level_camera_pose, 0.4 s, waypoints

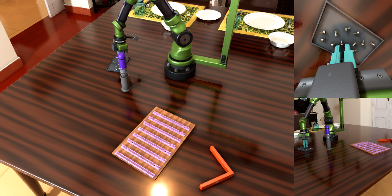R -181 796 1189, -5 100 -3, -46 0 89, 11. Camera 819, -3 68 74, 100 4 0
R455699547495600497454500589011

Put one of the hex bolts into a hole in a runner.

R455701547495600497454500589011
